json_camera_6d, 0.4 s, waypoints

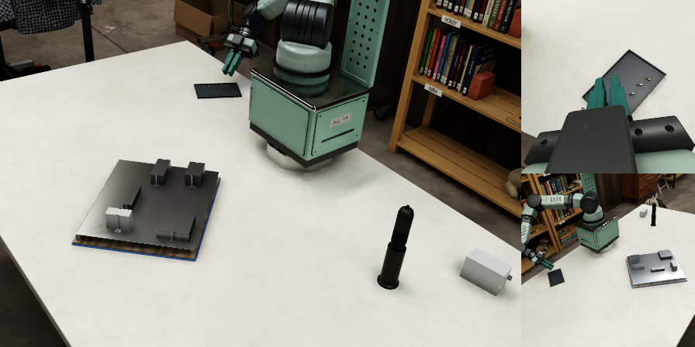R -106 -341 1982, -41 87 -26, -89 -31 33, 10. Camera 1687, 7 -82 -57
{"arm": {"position": [-0.106, -0.341, 1.982], "rotation": [-0.207, -0.369, -0.906, -0.889, -0.314, 0.332], "gripper": 0.010}}

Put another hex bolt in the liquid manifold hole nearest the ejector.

{"arm": {"position": [-0.105, -0.323, 1.997], "rotation": [-0.218, -0.400, -0.890, -0.876, -0.322, 0.360], "gripper": 0.010}}
